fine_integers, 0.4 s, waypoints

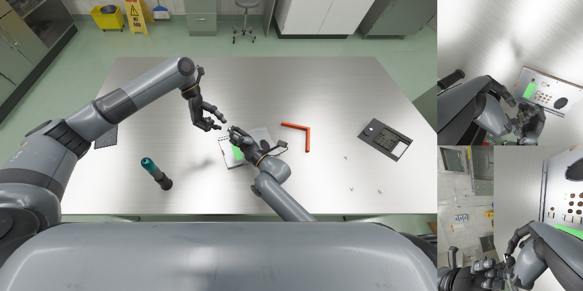R 470 -39 152, 40 85 34, 74 -8 -66, 0, tips 18 36 107, 25 56 109, 6 45 63, -14 43 56. L 483 -4 169, -40 -85 -34, 20 -44 87, 12, tips 17 -26 124, 25 -66 125, 6 -43 74, -13 -40 67. Base. Head 0 60. Camera 117 0 648, 50 0 -87, 0 -100 0
46965,-3885,15239,-12747,-2263,-10562,0,1751,3638,10731,2476,5614,10919,560,4487,6336,-1354,4253,5613,48306,-419,16945,19572,-635,-5448,1166,1695,-2646,12384,2521,-6576,12476,560,-4347,7447,-1312,-4041,6685,0,0,0,-17,10459

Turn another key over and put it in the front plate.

46973,-3902,15231,-12747,-2263,-10561,134,1859,4144,10452,2479,5142,10594,560,4488,6327,-1343,4257,5605,47072,-3105,15924,19567,-642,-5455,1183,1708,-2568,12354,2587,-6600,12527,560,-4349,7459,-1318,-4043,6716,1,-1,0,-37,10456
